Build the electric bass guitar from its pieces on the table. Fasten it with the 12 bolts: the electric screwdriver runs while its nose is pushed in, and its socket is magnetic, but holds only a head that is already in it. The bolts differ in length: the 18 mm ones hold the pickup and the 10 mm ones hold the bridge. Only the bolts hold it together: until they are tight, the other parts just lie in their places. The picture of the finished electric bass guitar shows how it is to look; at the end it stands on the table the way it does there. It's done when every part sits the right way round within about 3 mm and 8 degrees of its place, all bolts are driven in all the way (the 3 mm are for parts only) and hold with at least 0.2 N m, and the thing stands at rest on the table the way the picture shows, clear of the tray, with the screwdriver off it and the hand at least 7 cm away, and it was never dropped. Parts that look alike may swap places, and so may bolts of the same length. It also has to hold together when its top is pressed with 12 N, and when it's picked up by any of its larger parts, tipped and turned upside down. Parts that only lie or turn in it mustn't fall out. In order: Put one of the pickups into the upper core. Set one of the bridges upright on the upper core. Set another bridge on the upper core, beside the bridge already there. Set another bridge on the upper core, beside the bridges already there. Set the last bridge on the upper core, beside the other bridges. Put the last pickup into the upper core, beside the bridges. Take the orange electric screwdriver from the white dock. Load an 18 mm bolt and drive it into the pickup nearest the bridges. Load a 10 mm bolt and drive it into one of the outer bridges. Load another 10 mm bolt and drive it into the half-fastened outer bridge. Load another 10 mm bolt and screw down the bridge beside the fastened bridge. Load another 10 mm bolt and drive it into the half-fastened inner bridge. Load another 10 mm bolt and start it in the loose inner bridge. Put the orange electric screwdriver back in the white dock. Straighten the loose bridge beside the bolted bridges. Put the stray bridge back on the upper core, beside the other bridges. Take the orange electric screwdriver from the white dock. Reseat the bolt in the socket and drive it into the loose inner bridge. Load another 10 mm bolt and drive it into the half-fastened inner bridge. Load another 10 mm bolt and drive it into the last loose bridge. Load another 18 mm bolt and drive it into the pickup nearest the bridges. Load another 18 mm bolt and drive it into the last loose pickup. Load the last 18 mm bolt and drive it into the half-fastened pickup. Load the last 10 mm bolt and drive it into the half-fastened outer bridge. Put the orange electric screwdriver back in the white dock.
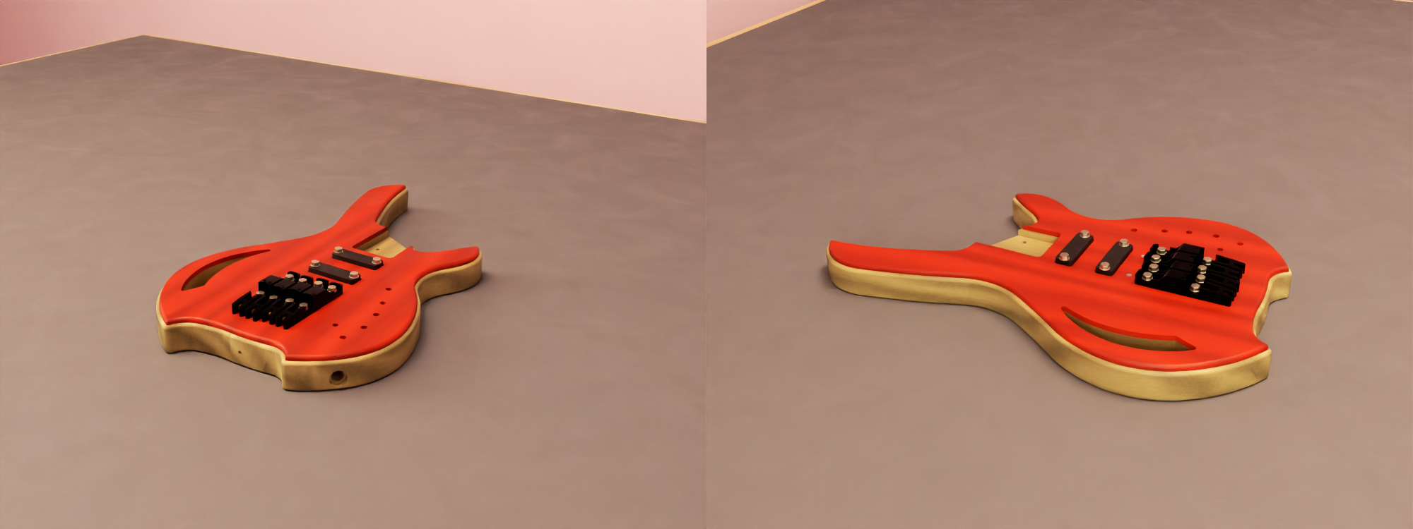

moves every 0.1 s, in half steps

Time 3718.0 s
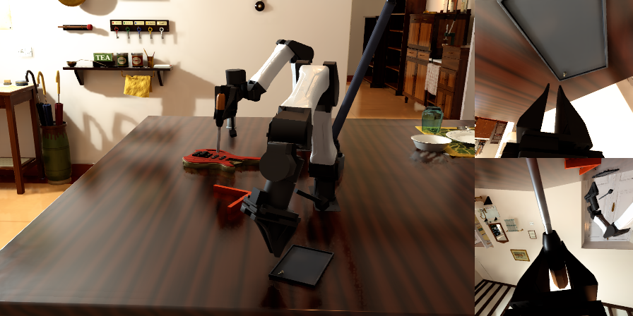C517 R486588639471504404596508472027 L524621462468593480547498412017

L517526473
L507524493
L501516496502494504500
hold
hold
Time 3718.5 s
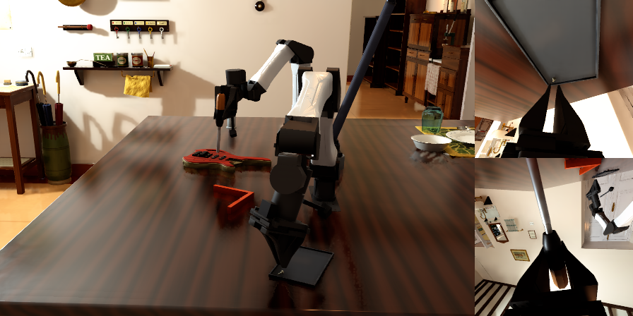C517 R486588639471504404596509472027 L527624459468593480555501416012

hold
hold
L496504499
hold
hold
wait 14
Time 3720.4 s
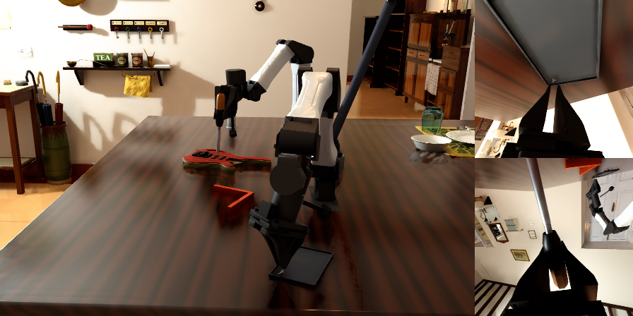C517 R486588639471504404596509472027 L527625459468593480555501416012

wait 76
L496502495
L495504494
L495508494
L495512497
L497514498
L497516501
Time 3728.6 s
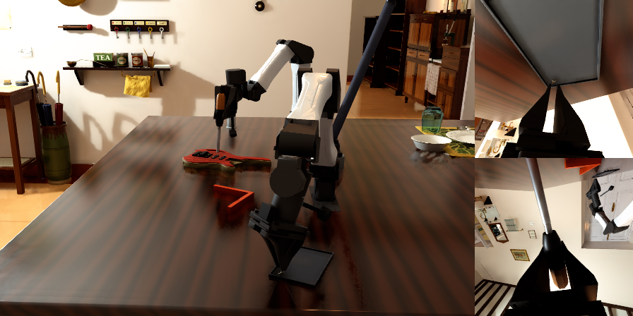C517 R486588639471504404596509472027 L527626459468593480555501416012

L496514499
L497512498
L495508497
hold
L497504498
